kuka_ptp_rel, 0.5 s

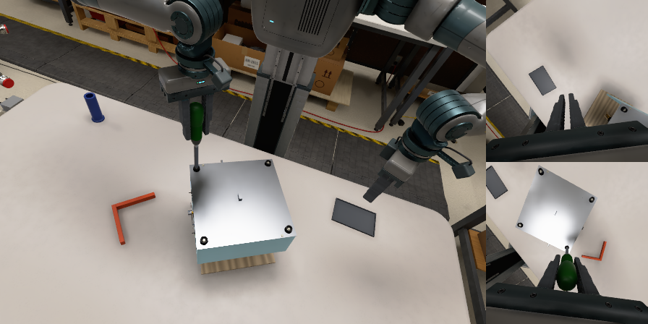R joints 91 34 -88 117 -89 91 35, 521 -121 348, -1 0 -100, 74 -67 0, 35. L joints 82 65 -90 128 83 -86 129, 467 328 278, 0 0 -100, 91 -41 0, 11. Torso joints 837. Base. Camera 932 75 805, -62 -11 -77, -32 94 13

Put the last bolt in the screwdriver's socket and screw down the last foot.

R: PTP_REL {A1 -0.17, A2 -0.03, A3 -0.06, A4 -0.14, A5 -0.19, A6 -0.07, A7 -0.12}
R: GRIP(24.8)
